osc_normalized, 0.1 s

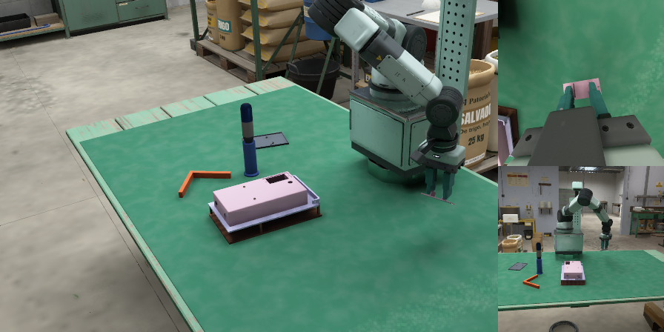R 151 309 126, -6 -3 -100, -35 94 -1, 31. Camera 1069 1182 854, -38 -80 -46, -88 46 -8

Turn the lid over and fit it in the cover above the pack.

[0.138, -0.077, 0.004, 0.031, -0.120, -0.144, 0.48]
